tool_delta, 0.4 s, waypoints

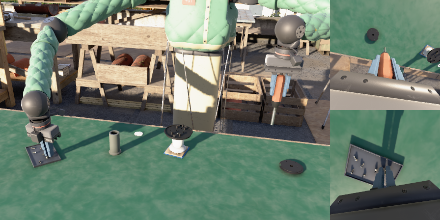R -409 647 993, 5 99 11, 92 0 -38, 7. L 392 386 995, 0 100 0, -98 0 19, 29. Base. Camera 668, 1 42 91, 100 -3 0

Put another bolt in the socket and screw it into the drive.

R499500507500500500501 L500500499500500500471 B500500500
